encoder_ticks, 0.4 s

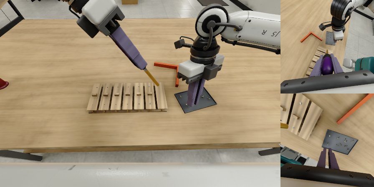R joints 94 41 -92 108 -76 103 42, 364 -196 49, -26 -13 -96, 45 -90 0, 10. L joints 89 34 -62 108 106 -84 19, 403 5 203, 0 -55 -84, -85 -44 29, 31. Torso joints 217. Base. Camera 142 0 415, 58 0 -82, 0 -100 0
3112,2518,1005,3281,1182,3216,2524,10,3056,2434,1345,3273,3254,1089,2259,31,217,0,0,2048

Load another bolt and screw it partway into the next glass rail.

3077,2522,988,3280,1150,3180,2548,10,3056,2435,1346,3273,3255,1088,2259,0,217,0,0,2048
